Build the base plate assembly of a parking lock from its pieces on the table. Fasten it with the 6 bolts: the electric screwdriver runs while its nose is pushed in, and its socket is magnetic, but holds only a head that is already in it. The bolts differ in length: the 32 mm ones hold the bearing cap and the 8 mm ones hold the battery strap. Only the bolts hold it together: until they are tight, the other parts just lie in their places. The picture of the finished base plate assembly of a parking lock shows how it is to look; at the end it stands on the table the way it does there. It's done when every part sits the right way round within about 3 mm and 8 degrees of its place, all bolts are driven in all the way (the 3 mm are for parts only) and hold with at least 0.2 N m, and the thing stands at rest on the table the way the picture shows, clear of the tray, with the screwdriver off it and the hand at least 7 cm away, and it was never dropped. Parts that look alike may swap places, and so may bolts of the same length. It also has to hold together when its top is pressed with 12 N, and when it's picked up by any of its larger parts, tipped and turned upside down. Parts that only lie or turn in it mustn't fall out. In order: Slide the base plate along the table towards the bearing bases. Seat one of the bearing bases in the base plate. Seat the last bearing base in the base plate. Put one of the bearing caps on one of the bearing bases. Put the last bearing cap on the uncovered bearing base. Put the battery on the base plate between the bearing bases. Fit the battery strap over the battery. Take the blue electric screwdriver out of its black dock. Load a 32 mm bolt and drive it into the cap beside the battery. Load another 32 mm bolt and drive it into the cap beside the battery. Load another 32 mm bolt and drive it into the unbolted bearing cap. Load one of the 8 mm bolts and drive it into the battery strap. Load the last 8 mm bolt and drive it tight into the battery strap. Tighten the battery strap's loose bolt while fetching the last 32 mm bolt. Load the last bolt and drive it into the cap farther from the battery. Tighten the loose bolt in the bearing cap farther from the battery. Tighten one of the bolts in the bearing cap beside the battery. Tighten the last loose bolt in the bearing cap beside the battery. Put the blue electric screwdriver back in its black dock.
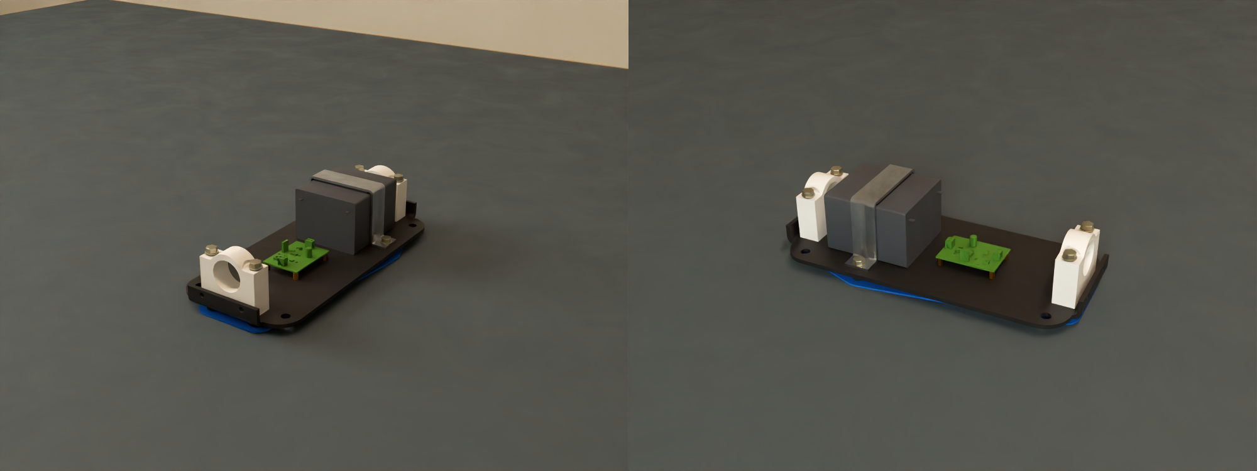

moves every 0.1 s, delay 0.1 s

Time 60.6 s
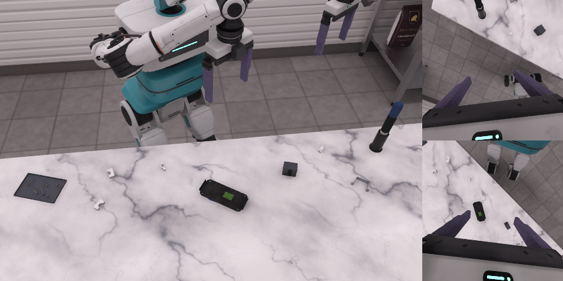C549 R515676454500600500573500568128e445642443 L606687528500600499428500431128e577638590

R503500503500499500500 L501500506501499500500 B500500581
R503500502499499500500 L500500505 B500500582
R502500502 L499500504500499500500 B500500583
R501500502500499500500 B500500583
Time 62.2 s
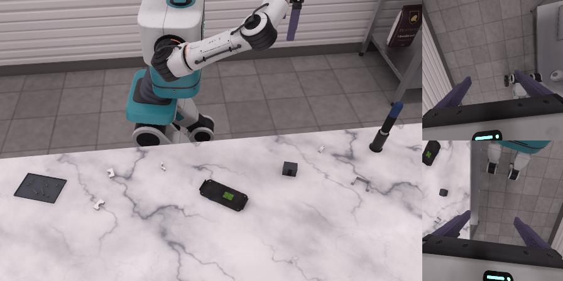C549 R566676535500600500492500600128e534642474 L566687652500600500509500400128e497637668

R500500491501503500500 L508500491500502500500 B500500539
R499500490500503500500 L509499490500503500500 B500500533
R499500489500502500500 L510500490500503500500 B500500526
R499500489500502500500 L511500490501503500500 B500500520
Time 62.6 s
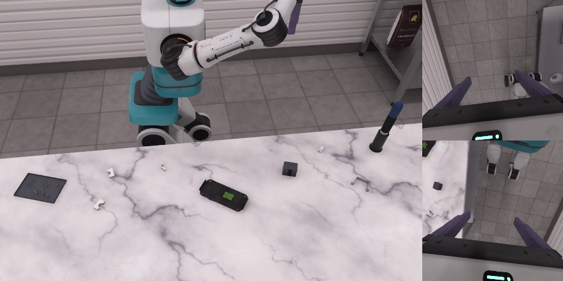C549 R567676544500600501484499599128e544642480 L557687660500600500517500401128e484635669

R499500489500503500500 L512500490500503500500 B500500513
R500500489500503500500 L512500490500503500500 B500500507
R500500489500503500500 L511500490500503500500 B505500502
R500500490500503501500 L509499491 B519500499
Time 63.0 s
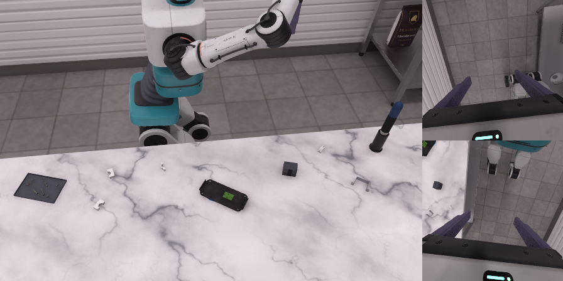C549 R567676542501600501485500599128e545643479 L559687659500600500516500401128e485633667

R501500494 L508501494500501500500 B534500499
R503502497 L507503497 B542500500
B540500500
B528500499
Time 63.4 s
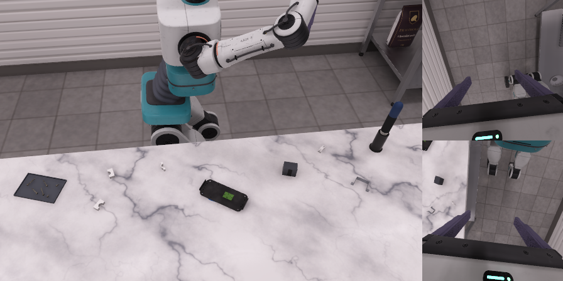C549 R584676542500600501487499599128e562643479 L579687659500600500514500401128e505633667

B511500499
R497499499500501499500 L499498499500501499500 B500500496
R497499497 L501498497 B497500490
R500500493500502500500e497497493 L507500493500502500500 B499500483
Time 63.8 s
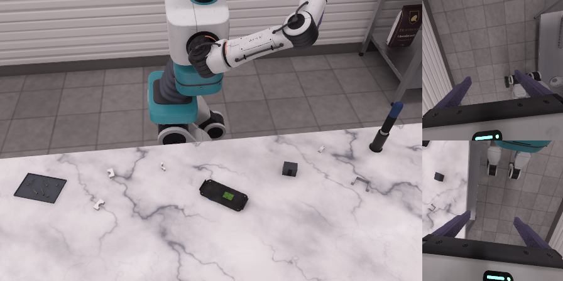C549 R586676541500600500489500599128e564643478 L582686658501600500512500401128e509632668

R501500489500503500500 L511501490500503501500 B500500476
R499500488500503500500 L511500488500503500500 B501500469
R497500488500503500500 L509499488500503499500 B500500463
R498500489500503500500 L509500488500503500500 B500500457
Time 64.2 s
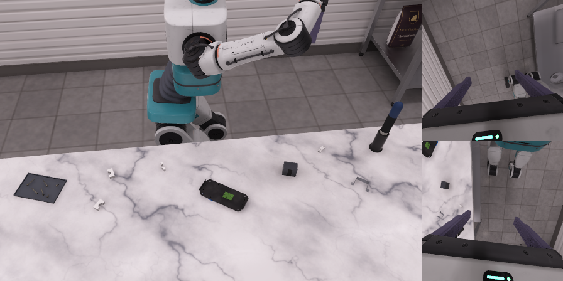C549 R584676528500600500501500600128e557643469 L594686644500600500500500400128e520632662

R498500490500503500500 L509501488500503500500 B500500451
R497500490e495498491 L509500488 B501500446
R496500491500502500500 L507500488500502500500 B500500441
R496500491500503500500 L506500489500503500500 B500500436
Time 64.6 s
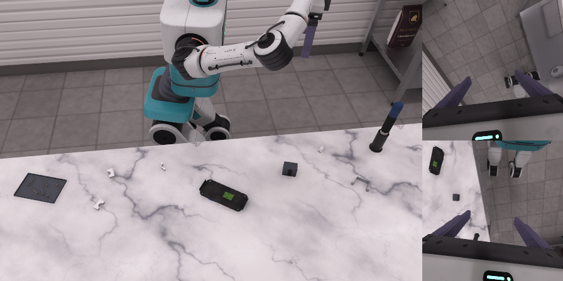C549 R578676507501600500520500598128e542643453 L611687619500600500481500402128e540631650

R496500492 L504500490 B500500432
R496500493500502501500 L504499490500502499500 B500500428
R496500494500502501500 L503500491500502499500 B500500425
R496499495500502500500 L501500491 B500500422
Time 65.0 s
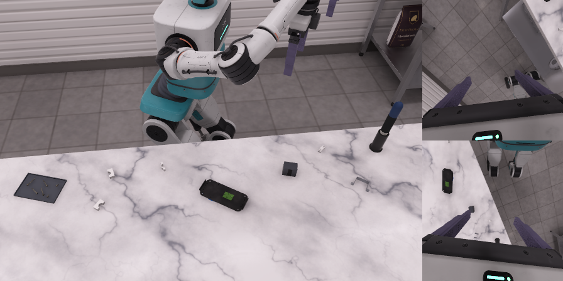C549 R562676480500600500547500588128e511643437 L624687579500600500454500411128e566631625

R497499496e494497497 L501500492500502500500 B500500420
R497500497500501500500 L501500494 B500500419
R497500498 L500500496 B500500418
R498500499 L500500497 B500500417
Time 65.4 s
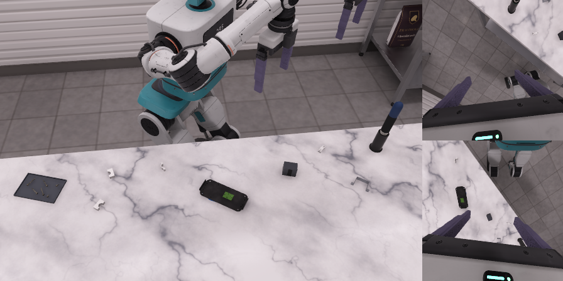C549 R540676460500600500569499573128e480643431 L627687539500600500432500427128e582631598

R499500499 B500500417
B500500418
L500500501 B500500419
R501500501 L501500502 B500500421
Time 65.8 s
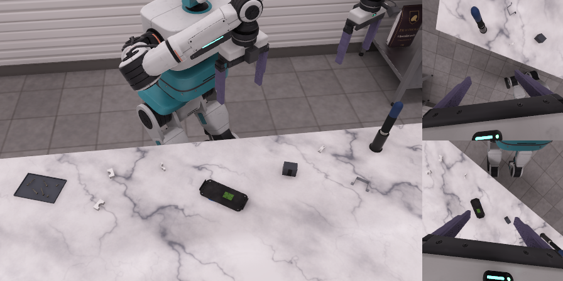C549 R518676448501600500583499556128e456643433 L620687505500600500417500444128e589630576

R502500501 L501500504 B500500424
R504500501500499500500 L502500505 B500500427
R505500502 L503500506499499500500 B500500430
R506500502500499500500 L504499507500498500500 B500500434
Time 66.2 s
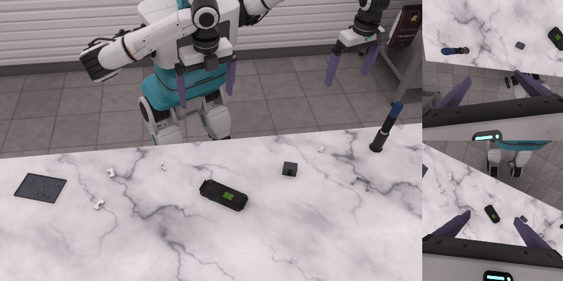C549 R495676442501600500593499536128e430643441 L607687475500600500407500464128e593631550

R506500501500498500500 L505499507500498500500 B500500439
R507500500500498500500 L505500508500498500500 B500500444
R508499501500498500500 L506501509500498500500 B500500449
R508499501500498500500 L507500509500498500500 B500500454
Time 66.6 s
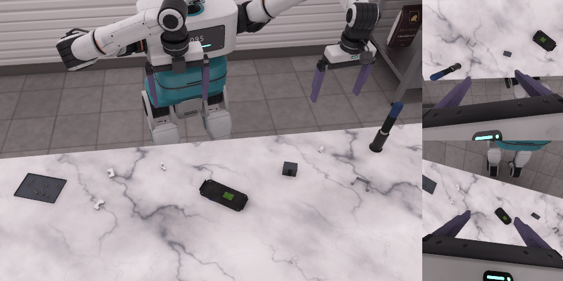C549 R476676440501600500598499519128e410642454 L592687454500600500402500480128e592631527

R509500500500498500500 L508500509499498500500 B500500460
R510500500500497500500 L509500510500497500500 B500500466
R511500500500497501500 L510500511500497500500 B500500473
R511500499500497501500 L510500511500497500500 B500500480
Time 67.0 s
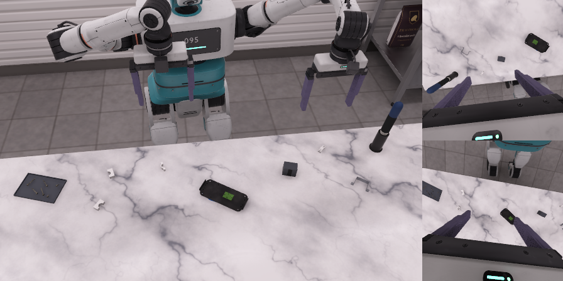C549 R468676441501600500599499512128e404642461 L585687446500600500401500487128e592631519

R511500499499497500500 L511500511500497500500 B500500486
R511500499499497500500e510503497 L511500511500497500500 B500500493
R511500499500497500500 L511500511500497500500 B505500498
R511500500 L510500510500498500500 B515500500
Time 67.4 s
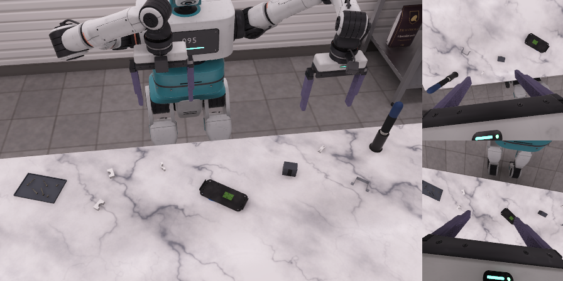C549 R470676440500600500599500514128e407643461 L587686447500600499401500485128e594632521

R508501499500499500500 L506501506 B524500500
R503502497500499500500 L503502502501499500500 B523500500
B512500500
hold
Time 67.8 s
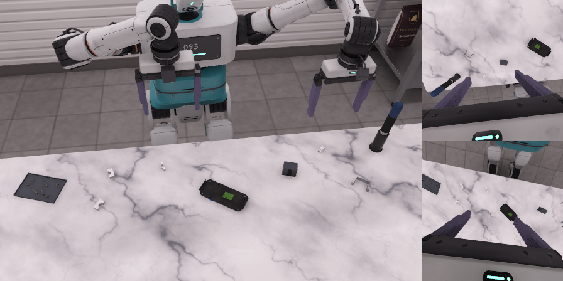C549 R474676431500600500599500515128e409642453 L590687440500600500401500483128e597632515

hold
hold
hold
hold
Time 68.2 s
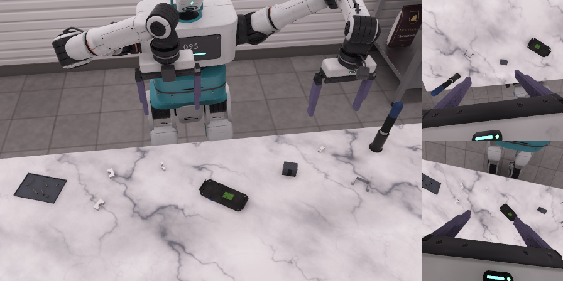C549 R473676432500600500599500516128e409642452 L590687441500600500401500483128e597632515

hold
hold
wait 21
L501500501
L504500502500499500500
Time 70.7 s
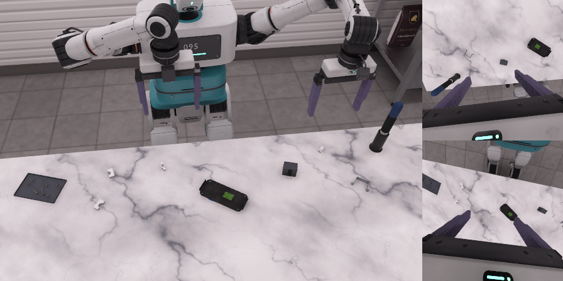C549 R473676432500600500599500516128e409642452 L590687441500600500401500483128e597632515

L508499505499498499500
L512498507499496499500
L515498510499495499500e503499512
L519499513499494498500
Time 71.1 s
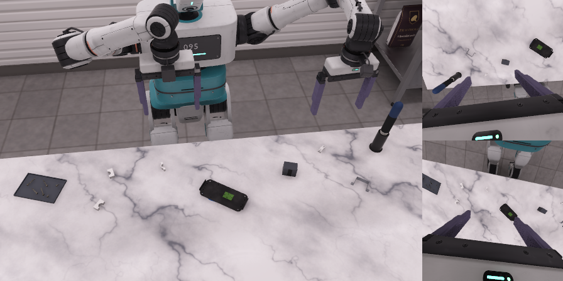C549 R473676432500600500599500516128e409642452 L593686443501600499402501480128e598633517

L522499516499493498500e506500519
L524501518499492499500
L525503521498491499500e508504524
L526505523498491499500
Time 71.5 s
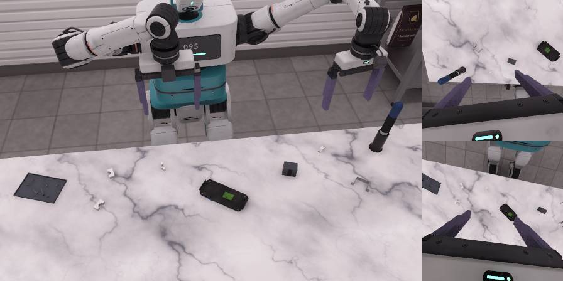C549 R473676432500600500599500516128e409642452 L603686450503600497405502470128e601633525

L525507525498491500500e509508527
L523511526499491501500
L521515526499491502500e509514526
L518519525499491502500
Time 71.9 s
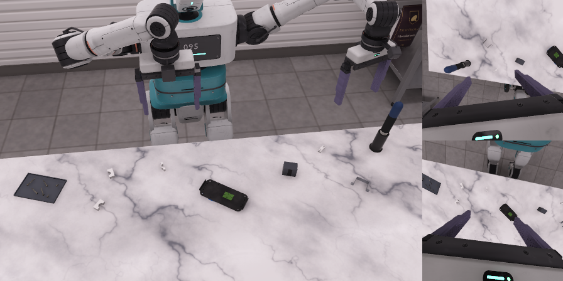C549 R473676432500600500599500516128e409642452 L613689461504600494410501457128e605638538

L513522523499492503500e510520524
L509526520499493504500
L503529517500494504500e509525518
L497532512500496505500
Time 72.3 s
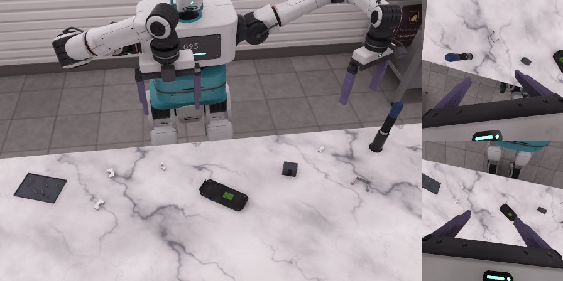C549 R473676432500600500599500516128e409642452 L620701472498600492417494445128e611651551

L491532507499497505500
L485532502499499505500e508531506
L479531497499501505500e508532500
L474529492499503505500e507532495
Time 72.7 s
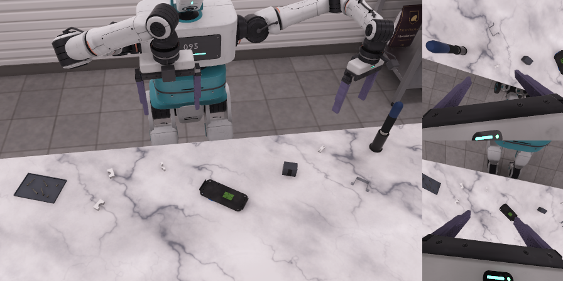C549 R473676432500600500599500516128e409642452 L615715474491599490419487442128e614664554

L469526487499505504500e506531490
L465522484498507503500
L462518482497508503500
L461514481497509502500e503523479
